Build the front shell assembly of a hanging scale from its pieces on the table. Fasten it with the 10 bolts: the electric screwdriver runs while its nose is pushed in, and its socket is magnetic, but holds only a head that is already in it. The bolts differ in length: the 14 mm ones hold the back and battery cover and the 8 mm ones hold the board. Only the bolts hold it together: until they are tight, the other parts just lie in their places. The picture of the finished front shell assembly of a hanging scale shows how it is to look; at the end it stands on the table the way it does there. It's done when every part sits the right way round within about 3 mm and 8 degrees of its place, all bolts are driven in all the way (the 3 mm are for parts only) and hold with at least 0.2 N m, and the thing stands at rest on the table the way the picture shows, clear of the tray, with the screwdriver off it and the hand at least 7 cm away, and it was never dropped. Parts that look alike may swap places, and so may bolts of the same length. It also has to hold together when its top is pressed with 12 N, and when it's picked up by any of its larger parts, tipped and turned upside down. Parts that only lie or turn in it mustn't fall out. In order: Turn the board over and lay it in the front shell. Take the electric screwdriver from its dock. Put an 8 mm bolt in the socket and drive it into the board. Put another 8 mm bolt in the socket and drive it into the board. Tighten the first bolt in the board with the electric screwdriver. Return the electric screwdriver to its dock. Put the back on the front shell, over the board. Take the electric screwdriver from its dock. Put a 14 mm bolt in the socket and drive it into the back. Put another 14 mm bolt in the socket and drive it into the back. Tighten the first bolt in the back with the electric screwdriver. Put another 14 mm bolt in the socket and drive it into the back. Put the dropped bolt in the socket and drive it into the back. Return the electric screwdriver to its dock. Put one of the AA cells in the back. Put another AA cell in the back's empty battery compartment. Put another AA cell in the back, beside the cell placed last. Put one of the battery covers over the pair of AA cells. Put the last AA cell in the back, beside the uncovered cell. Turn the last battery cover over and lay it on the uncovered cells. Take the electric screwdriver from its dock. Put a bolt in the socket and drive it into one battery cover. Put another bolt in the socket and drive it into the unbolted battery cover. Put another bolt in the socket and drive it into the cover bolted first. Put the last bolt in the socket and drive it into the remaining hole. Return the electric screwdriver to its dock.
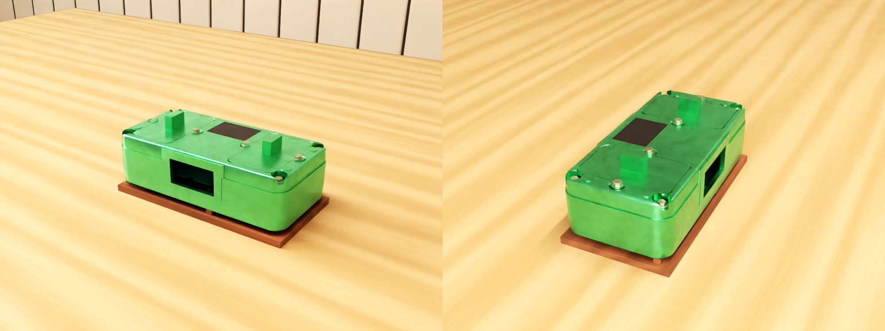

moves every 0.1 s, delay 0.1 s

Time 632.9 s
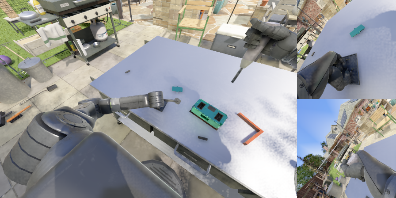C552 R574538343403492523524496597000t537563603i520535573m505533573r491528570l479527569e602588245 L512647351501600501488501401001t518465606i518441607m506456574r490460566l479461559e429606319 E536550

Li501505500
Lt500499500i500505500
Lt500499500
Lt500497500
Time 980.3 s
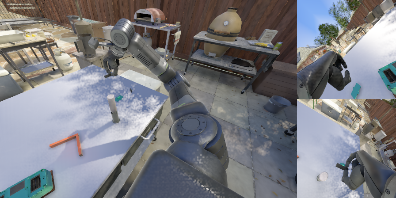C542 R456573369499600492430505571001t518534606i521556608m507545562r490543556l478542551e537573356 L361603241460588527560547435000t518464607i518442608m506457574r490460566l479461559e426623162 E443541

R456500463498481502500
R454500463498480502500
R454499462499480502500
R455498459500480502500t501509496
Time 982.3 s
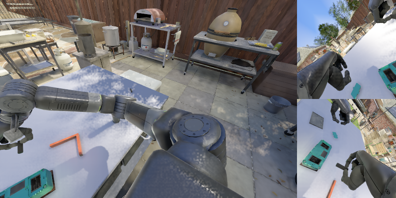C542 R391601296490599513414498449001t519534607i521555608m507545562r490543556l478542551e478588332 L362603241461588527560547435000t518464607i518442608m506457574r490460566l479461559e427623162 E443541

R493541482504492502500
R495530488503494501500
R497519493501496501500
R499508498
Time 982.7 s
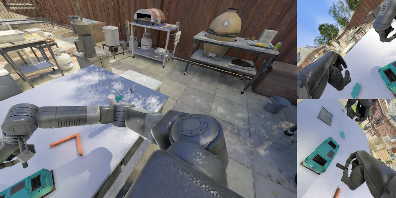C542 R387619289487598518421500439001t519534607i521555608m507545562r490543556l478542551e478595327 L362603241461588527560547435000t518464607i518442608m506457574r490460566l479461559e427623162 E443541

R501502499
R502499500500500500500
hold
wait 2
B500502500
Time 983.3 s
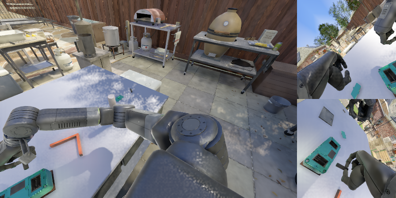C542 R387621289486598517421500438001t519534607i521555608m507545562r490543556l478542551e478596327 L362603241461588527560547435000t518464607i518442608m506457574r490460566l479461559e427623162 E443541

B500511500
B500525500
B500539500
B501548500
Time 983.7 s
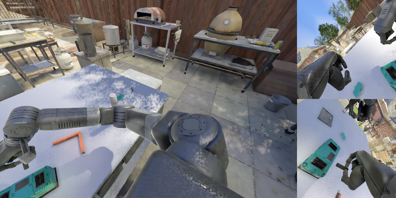C543 R387621288486598517421499438001t519534607i521555608m507545562r490543556l478542551e477596325 L361602240460588526560547435000t518464607i518442608m506457574r490460566l479461559e426623160 E443541

B501551500
B500548500
B500538500
B500524500
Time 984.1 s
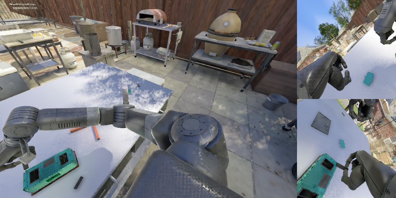C542 R388621289487598518421500438001t519534607i521555608m507545562r490543556l478542551e481596330 L362604241461588527560547435000t518464607i518442608m506457574r490460566l479461559e429623165 E443541

hold
hold
Rt502509496
hold
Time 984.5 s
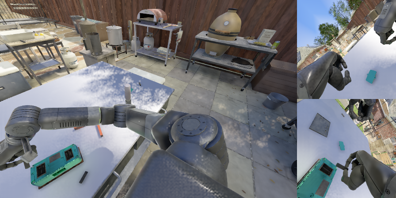C542 R388621289486598517421500438001t519534607i521555608m507545562r490543556l478542551e479596327 L362603242460588527560547435000t518464607i518442608m506457574r490460566l479461559e427623163 E443541

hold
hold
hold
hold
